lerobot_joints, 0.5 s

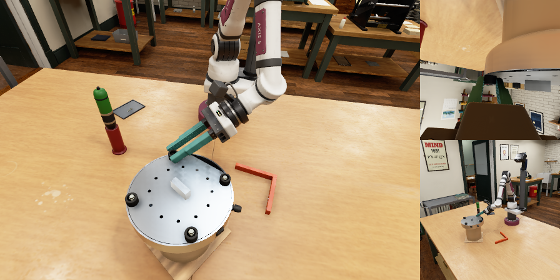R joints -21 24 126 -101 70 -54, 400 -71 201, 43 -75 -51, 87 50 0, 21. Camera 715 33 552, -72 -6 -69, -13 99 5
{"j1.pos": -20.5, "j2.pos": 24.2, "j3.pos": 125.8, "j4.pos": -100.7, "j5.pos": 69.9, "j6.pos": -54.2, "grip.pos": 26}

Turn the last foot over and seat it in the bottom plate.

{"j1.pos": -20.4, "j2.pos": 24.5, "j3.pos": 125.8, "j4.pos": -100.7, "j5.pos": 69.5, "j6.pos": -53.8, "grip.pos": 42}
